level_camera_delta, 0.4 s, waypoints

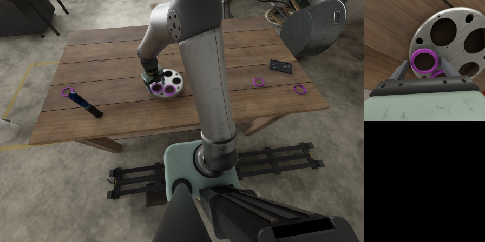R -152 586 484, 0 100 0, 73 0 68, 86. Base. Camera 632, 0 91 40, 100 0 0

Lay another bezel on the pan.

R518472502500497500503
